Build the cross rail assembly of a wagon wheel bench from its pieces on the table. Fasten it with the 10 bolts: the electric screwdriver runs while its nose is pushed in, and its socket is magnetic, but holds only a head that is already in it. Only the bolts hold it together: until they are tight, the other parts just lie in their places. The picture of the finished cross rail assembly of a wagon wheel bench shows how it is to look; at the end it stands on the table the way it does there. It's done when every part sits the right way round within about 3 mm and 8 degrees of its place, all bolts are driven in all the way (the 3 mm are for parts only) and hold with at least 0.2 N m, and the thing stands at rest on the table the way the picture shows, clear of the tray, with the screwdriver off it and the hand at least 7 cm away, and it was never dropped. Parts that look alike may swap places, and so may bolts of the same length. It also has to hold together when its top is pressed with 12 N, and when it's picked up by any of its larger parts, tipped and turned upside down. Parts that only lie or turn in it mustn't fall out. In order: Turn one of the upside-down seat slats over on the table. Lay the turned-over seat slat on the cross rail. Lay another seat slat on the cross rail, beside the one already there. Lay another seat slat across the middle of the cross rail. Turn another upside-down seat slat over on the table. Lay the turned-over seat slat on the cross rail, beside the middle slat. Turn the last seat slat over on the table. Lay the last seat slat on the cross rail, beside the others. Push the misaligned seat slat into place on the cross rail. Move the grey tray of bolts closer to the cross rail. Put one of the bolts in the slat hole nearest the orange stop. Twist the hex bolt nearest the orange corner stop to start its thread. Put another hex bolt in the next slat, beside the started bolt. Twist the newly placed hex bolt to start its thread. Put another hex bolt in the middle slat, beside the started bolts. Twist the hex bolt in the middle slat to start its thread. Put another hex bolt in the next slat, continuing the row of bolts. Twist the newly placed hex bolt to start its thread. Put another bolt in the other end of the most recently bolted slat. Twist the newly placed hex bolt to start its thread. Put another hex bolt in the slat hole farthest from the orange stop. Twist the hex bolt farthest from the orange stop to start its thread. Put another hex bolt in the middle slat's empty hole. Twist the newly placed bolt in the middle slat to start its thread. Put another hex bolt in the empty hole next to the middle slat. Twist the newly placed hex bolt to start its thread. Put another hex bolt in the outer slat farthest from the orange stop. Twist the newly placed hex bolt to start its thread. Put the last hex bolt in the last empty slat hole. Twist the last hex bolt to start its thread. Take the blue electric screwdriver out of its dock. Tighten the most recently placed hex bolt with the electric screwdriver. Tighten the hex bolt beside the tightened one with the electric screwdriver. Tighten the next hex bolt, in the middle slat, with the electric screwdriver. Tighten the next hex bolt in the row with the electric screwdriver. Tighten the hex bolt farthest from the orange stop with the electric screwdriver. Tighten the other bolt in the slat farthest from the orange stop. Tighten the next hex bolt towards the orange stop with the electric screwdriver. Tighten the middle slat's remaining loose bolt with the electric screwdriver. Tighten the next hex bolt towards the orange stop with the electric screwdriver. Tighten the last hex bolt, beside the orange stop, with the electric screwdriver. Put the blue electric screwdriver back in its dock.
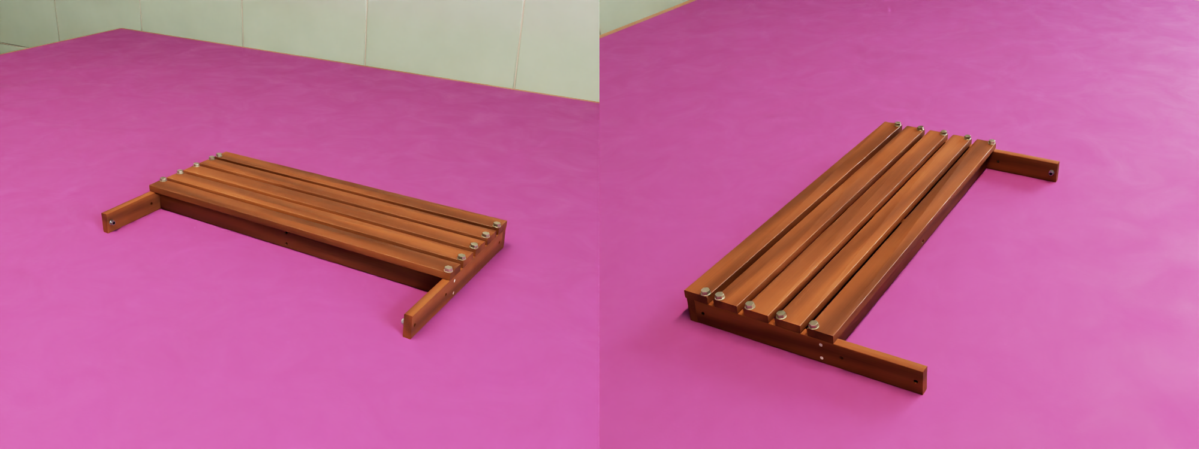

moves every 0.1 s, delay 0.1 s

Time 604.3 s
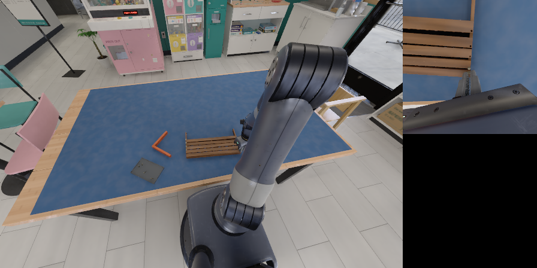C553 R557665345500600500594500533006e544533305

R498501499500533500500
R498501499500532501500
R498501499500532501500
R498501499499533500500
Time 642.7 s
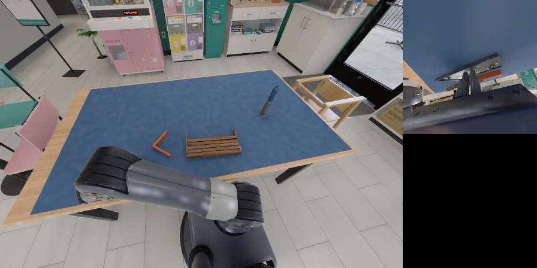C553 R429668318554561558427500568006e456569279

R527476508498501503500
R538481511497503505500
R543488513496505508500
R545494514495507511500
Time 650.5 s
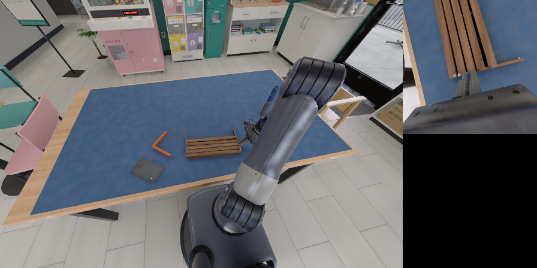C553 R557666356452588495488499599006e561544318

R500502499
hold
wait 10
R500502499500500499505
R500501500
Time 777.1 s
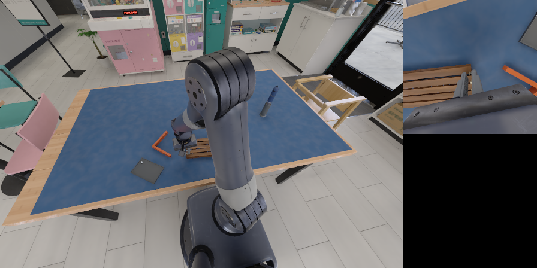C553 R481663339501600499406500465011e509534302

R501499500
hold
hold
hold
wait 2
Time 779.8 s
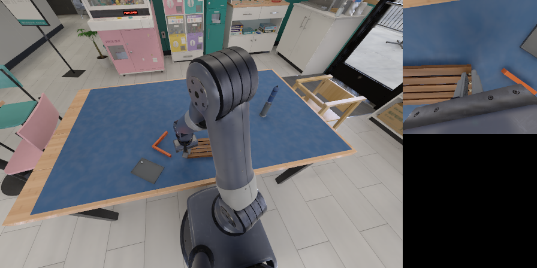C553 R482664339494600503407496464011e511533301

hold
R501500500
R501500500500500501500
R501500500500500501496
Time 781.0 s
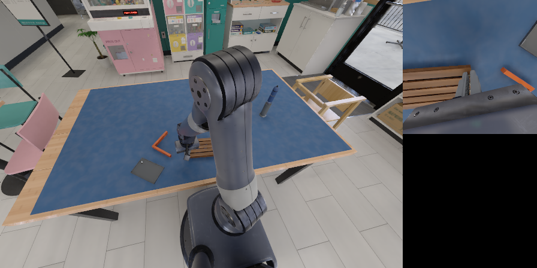C553 R481665339492600505407494465006e511533301

R500501500495497493500
R500501500496504494500
R500501501498517498500
R500501501500531500500
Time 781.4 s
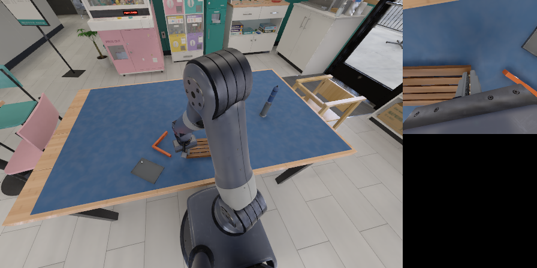C553 R481665339501600499405500469006e508535303

R500501500500544500500
R500501500500551501500
R500501500500554501500
R500501499500554500500
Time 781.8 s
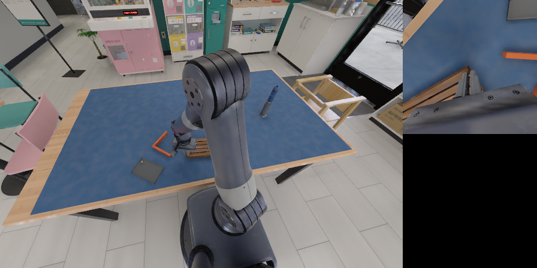C553 R481665339500600499406500535006e508535303

R501502499500554500500
R501502500500555500500
R501502500499556501500
R501502500499555501500
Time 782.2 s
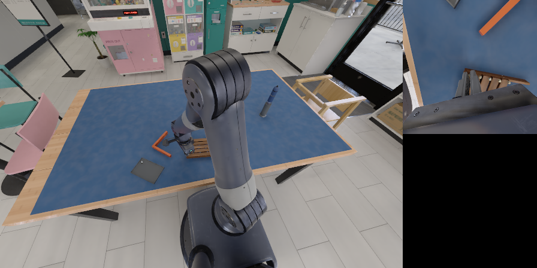C553 R481665339500600500462500592006e508535303

R501502500500555500500
R501502500500554500500
R501502500500553500500
R501502499499555500500
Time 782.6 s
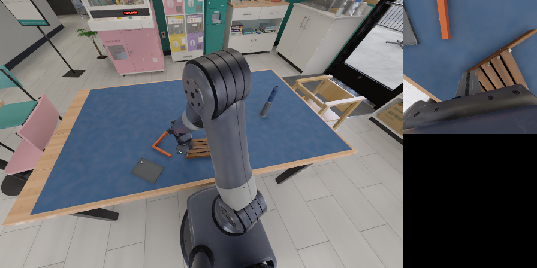C553 R481665339500600500541500591006e508535303

R501502499499556500500
R501502499500554501500
R501501499500554501500
R501501499499554500500
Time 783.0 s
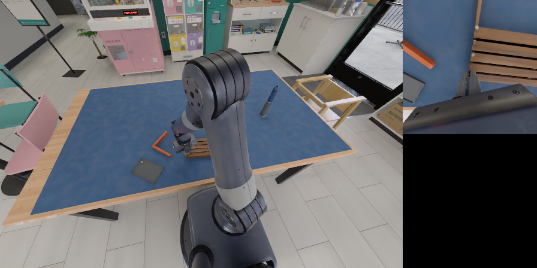C553 R481665339500600500595500532006e508535303

R501501499499555500500
R501501499499555501500
R501501499499555501500
R501501499499555500500
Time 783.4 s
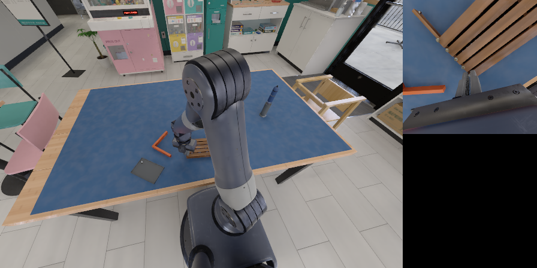C553 R481665339500600500588500452006e508535303

R500501499499554500500
R500501499500555501500
R500501499500555501500
R500501499499555501500
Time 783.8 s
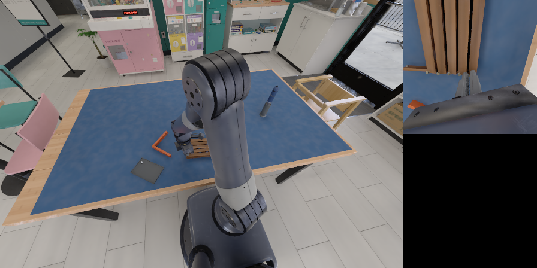C553 R481665339501600500525500403006e508535303

R500501499499555501500
R500501499500551500500
R500501499500541500500
R500501499500527501500
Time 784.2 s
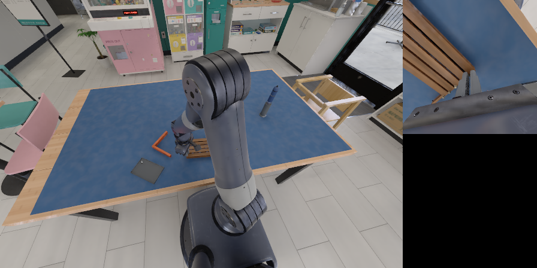C553 R481665339501600500451500413006e508535303

R500500499500512501500
hold
hold
hold
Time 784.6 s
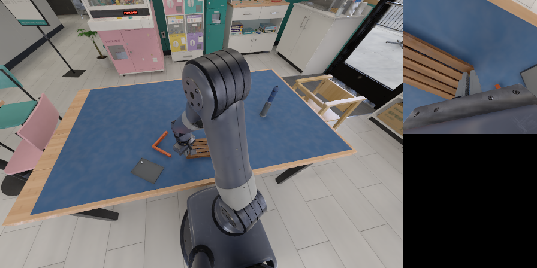C553 R481665339501600500436500423006e508535303

hold
hold
hold
hold
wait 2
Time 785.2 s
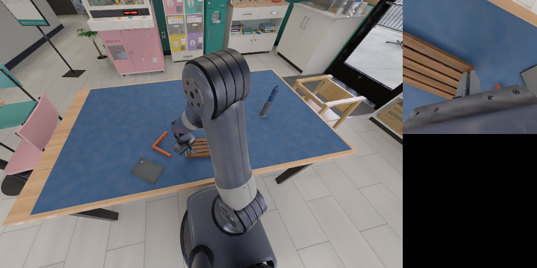C553 R481665339501600500437500423006e508535303

hold
R500500500499500500505
hold
R501499500500500501500
R501499499500492501500
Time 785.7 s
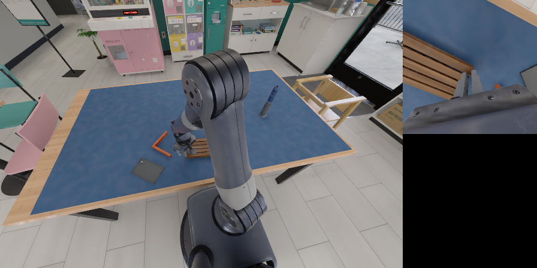C553 R481665339501600499436500423011e508535303

R501499499500481500500
R501499500501467500500
R501499500501454500500
R500500500500448500500
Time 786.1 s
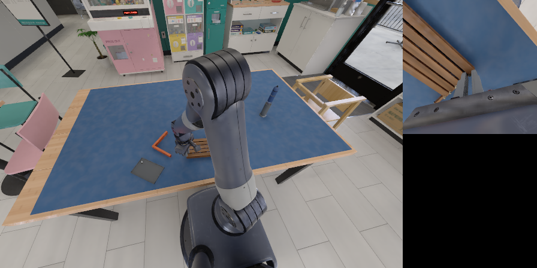C553 R481665339501600500479500402011e508535303

R500500500500445500500
R501500500500446500500
R501499500500446500500
R500499500500446500500
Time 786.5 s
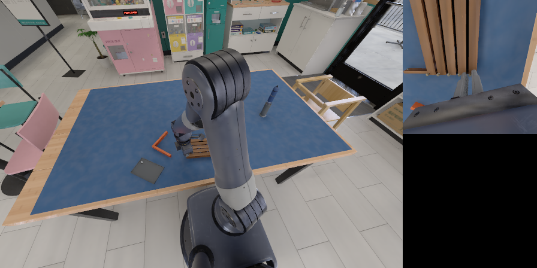C553 R481665339501600500558499418011e508535303

R500499500500446500500
R501500500500446500500
R501500499500446500500
R501500499500446500500
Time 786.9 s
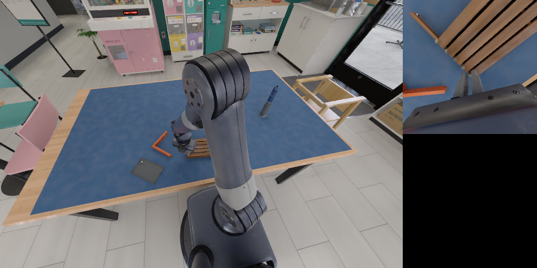C553 R481665339501600500599499487011e508535303

R501500500501445500500
R501500500500446500500
R501499500500446500500
R501499500500445500500
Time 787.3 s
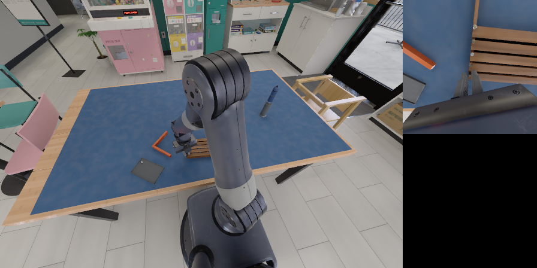C553 R481665339500600500577500564011e508535303

R501499499500445500500
R500500499500445500500
R500500500501446500500
R501500500501451500500
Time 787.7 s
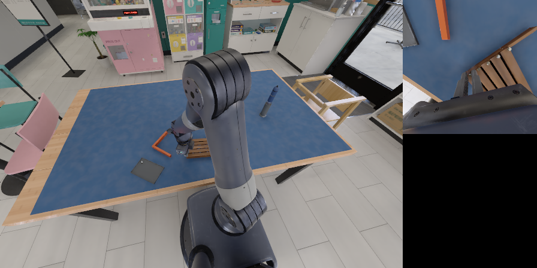C553 R481665339500600500505500600011e508535303

R501499500500460500500
R501499500500476500500
R501500500500490500500
hold
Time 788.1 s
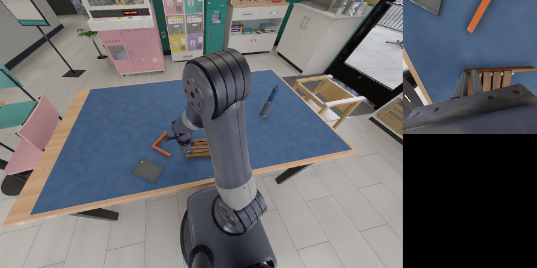C553 R481665339500600500465501594011e508535303

R500499500500500500496
hold
R501500499500500501497
R501500499
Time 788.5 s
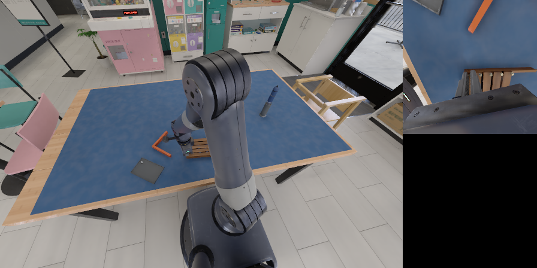C553 R481665339500600500465500594006e508535303

R501500499500500500500
hold
R501501500
R501501500500508500500
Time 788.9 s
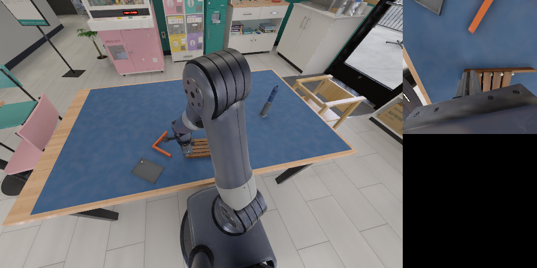C553 R481665339500600500465500594006e508535303

R501501500500520500500
R501501500500533500500
R501501500499545500500
R501501500499552500500
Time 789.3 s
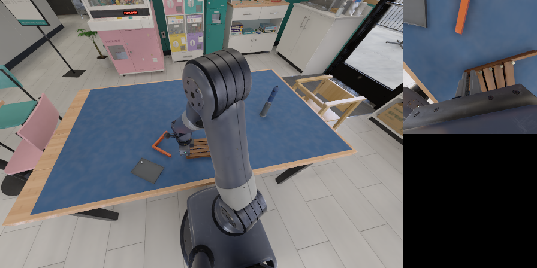C553 R481665339500600499511501599006e508535303

R501501500500553500500
R501501500500555500500
R501501500500554500500
R501501500500553500500
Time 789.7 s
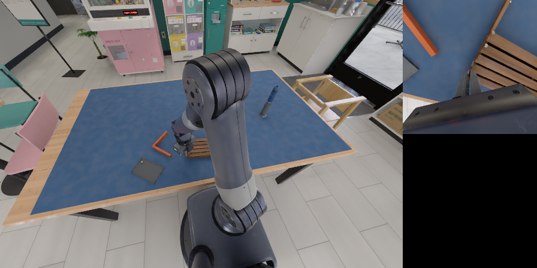C553 R481665339500600500580500560006e508535303

R501501500500554500500
R501501500500554500500
R501501500500555501500
R501501500500555501500
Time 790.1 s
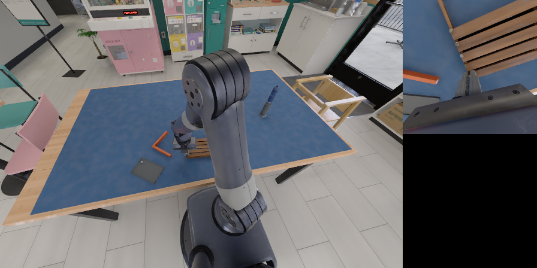C553 R481665339500600500599500483006e508535303

R501501500499554500500
R501501500499554500500
R501501500500554500500
R501501500500549500500
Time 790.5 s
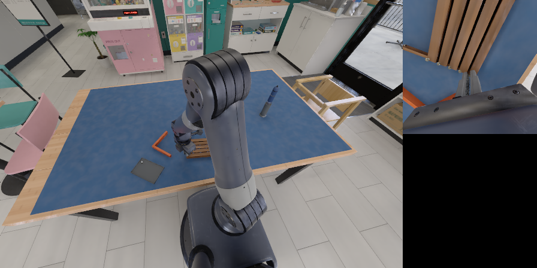C553 R481665339500600499555499417006e508535303

R501501500500540500500
R501501500500525500500
R501501500500510500500
hold
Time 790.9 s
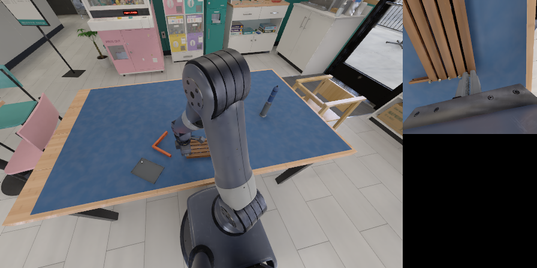C553 R481665339500600499519499402006e508535303

hold
hold
hold
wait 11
R501500500
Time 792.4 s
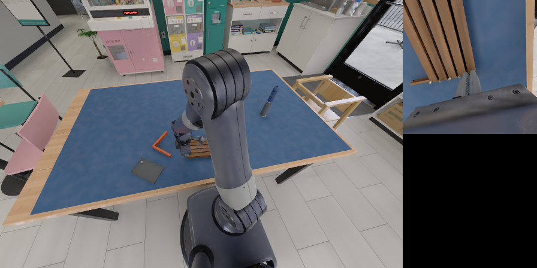C553 R481665339500600499519499402006e508535303

R501499500
R500498500
hold
hold
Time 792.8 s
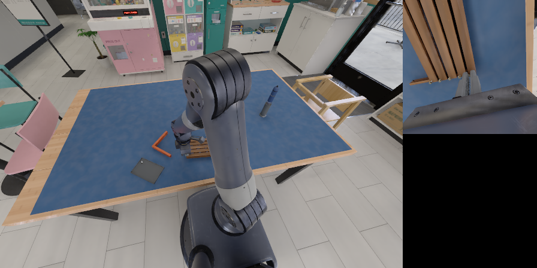C553 R481665339500600499519499402006e508535303

hold
hold
R501499499
hold
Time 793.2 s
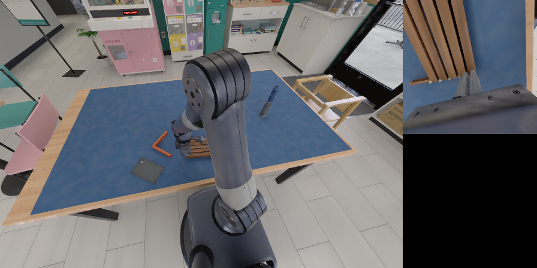C553 R481665339500600499519499402006e508535303

hold
hold
hold
hold
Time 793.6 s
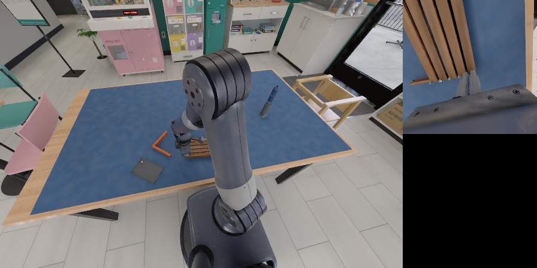C553 R481665339500600499519499402006e508534302

hold
hold
hold
hold
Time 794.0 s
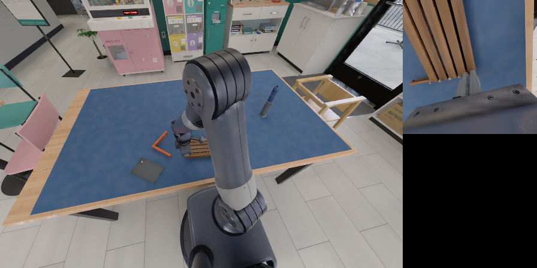C553 R481665339500600499519499402006e508534302

hold
hold
hold
hold
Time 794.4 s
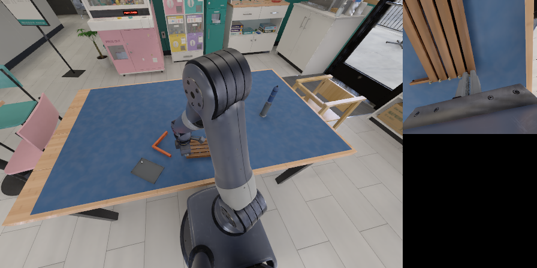C553 R481665339500600499519499402006e508534302

hold
hold
hold
hold
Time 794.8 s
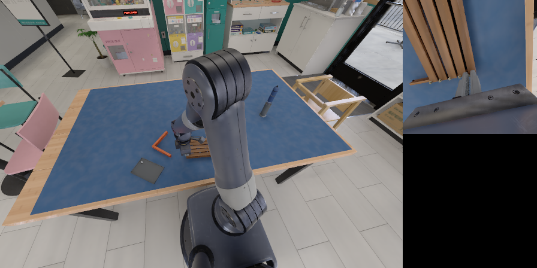C553 R481665339500600499519499402006e508534302

hold
R501499500500502500500
R501500500500511500500
R501501500500523500500
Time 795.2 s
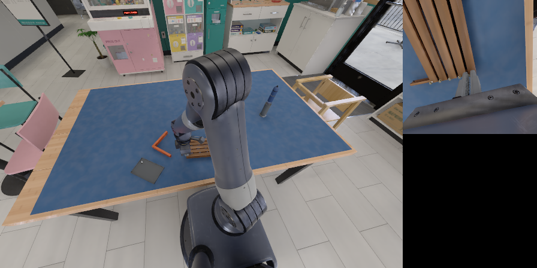C553 R481665339500600499512499401006e508535303

R501502500500537500500
R501501500500547500500
R501501500500546500500
R501501500500536500505
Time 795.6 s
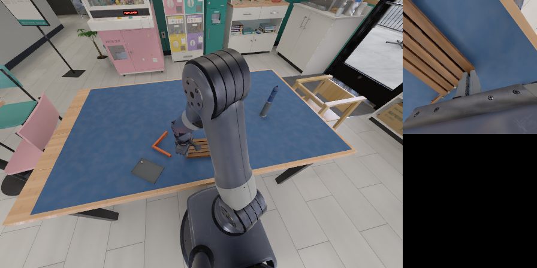C553 R481665339500600499452500412006e508535303

R501501500500521500500
hold
hold
R500498500
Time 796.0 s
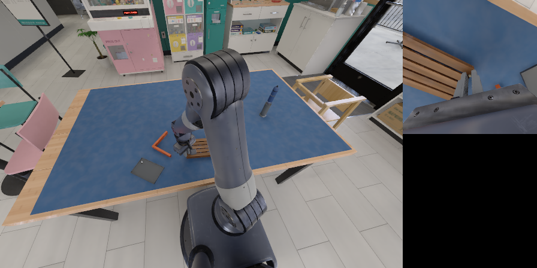C553 R481665339500600499436500423011e508535303

R501495500
R501493500
R501494499
hold
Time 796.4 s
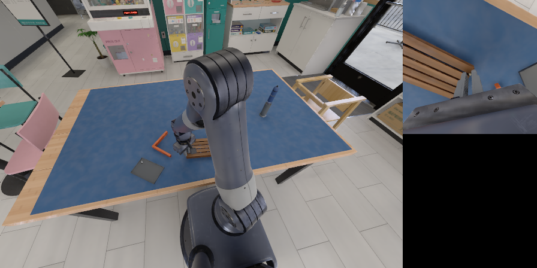C553 R481663339500600499437500423011e509534302

hold
R501500500
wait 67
R500498500
R496490499500499500500
R492483498501495500500
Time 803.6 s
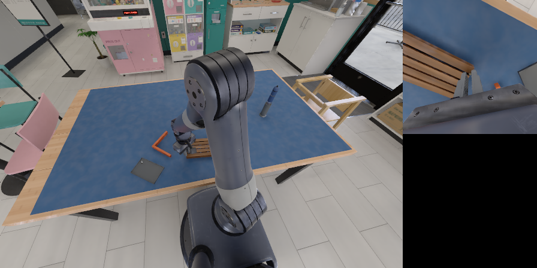C553 R481662339501600499437500423011e510533300

R488484497504482499500
R485489497507468498500
R485493498507461496500
R487496498506459494500
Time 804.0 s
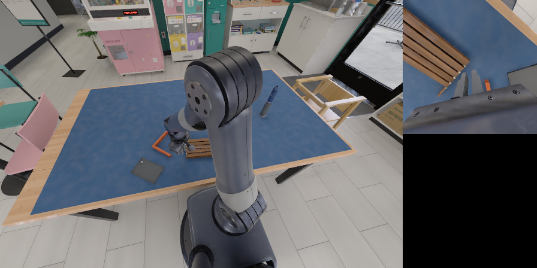C553 R475656338502600507467507406011e509531295

R488498498505458493500
R489499499505458492500
R488499499504459491500
R488499498504459491500
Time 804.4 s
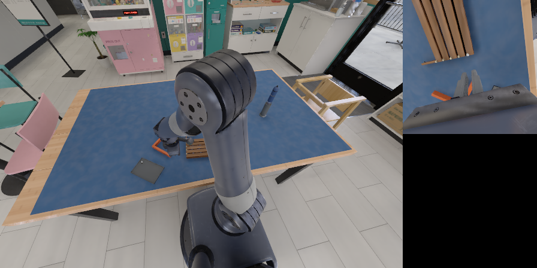C553 R470656337506598517531515406011e506532292

R488500498504458490500
R488500498504458489500
R488500498504458488500
R488500498504458488500
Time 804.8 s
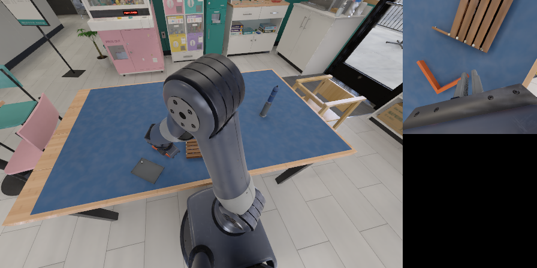C553 R464656337507596527583509445011e502533291

R488500498504460487500
R487500498504459486500
R487501498504459486500
R487501498505461486500
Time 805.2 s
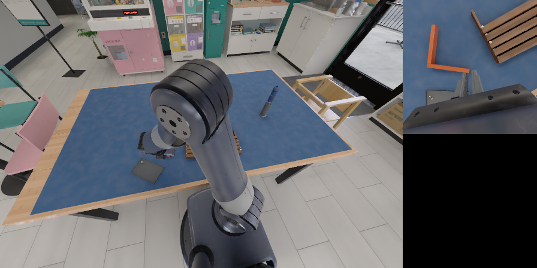C553 R458656336507593537599491505011e498534289

R487500498505461485500
R487500498505460484500
R487500498505460483500
R487500498505461482500
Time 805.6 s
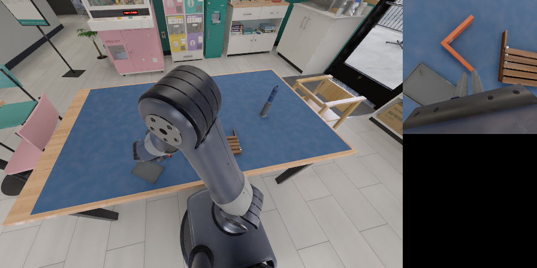C553 R452657338502588547574467558011e494536289

R486500498506461482500
R486500498506461482500
R486500498507461481500
R486499498508462480500
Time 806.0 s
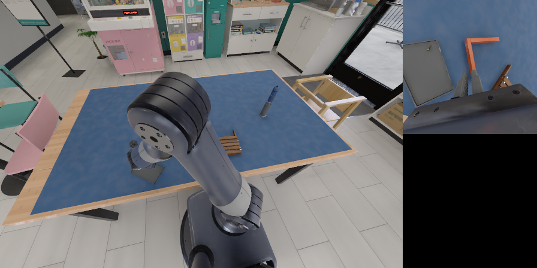C553 R445657337497584554518447583011e490538288

R485500497508463480500
R485500497508463480500
R486500498509464479500
R486500498510463478500
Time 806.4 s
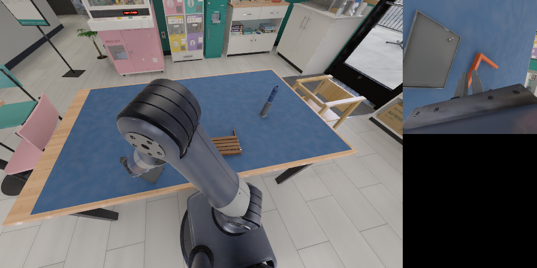C553 R438658336489579560455442568011e487540286

R486500497510464479500
R486499497510465479500
R485500497511464478500
R485500497512464477500
